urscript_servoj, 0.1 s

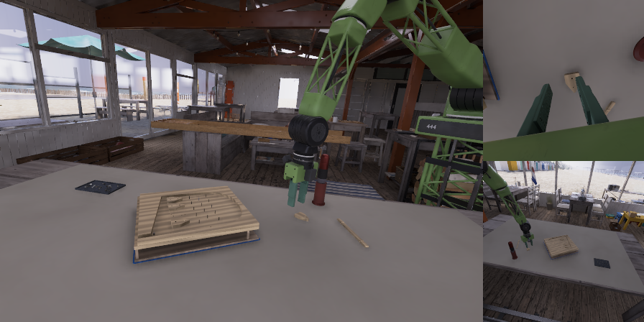R joints 3 63 99 -3 17 75, 892 -53 49, 3 -2 -100, -97 -25 -2, 43. Torso joints 816. Base. Camera 1377 505 379, -43 -86 -26, -90 43 5
servoj([0.0600, 1.0944, 1.7193, -0.0548, 0.3038, 1.3161])
rq_move(150)
set_torso([0.816])
set_base([0.000, 0.000, 0.0000])

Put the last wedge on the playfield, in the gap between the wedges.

servoj([0.0594, 1.1005, 1.7432, -0.0054, 0.2951, 1.3194])
